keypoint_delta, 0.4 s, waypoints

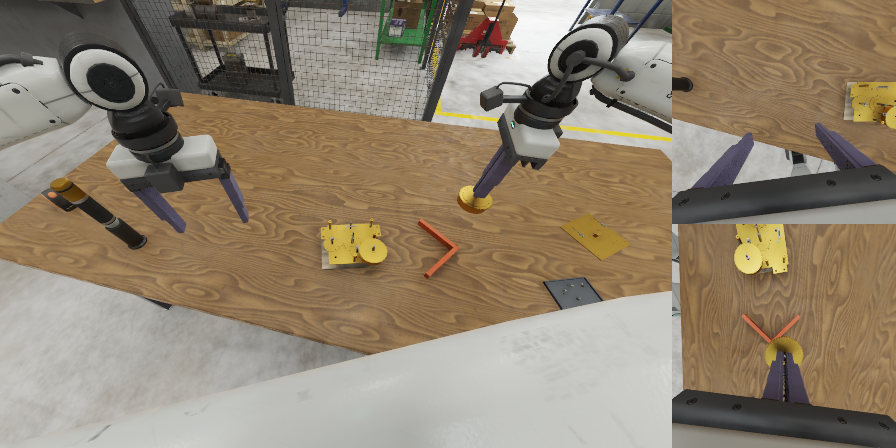R 320 365 358, 0 100 2, 24 -2 97, 3. L -244 361 273, 0 100 0, 98 0 20, 110. Base. Head -12 54. Camera 570, 0 81 59, 100 0 0

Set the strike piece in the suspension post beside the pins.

R340504461503500507495500499 L500500500500501500500500500 B500500500
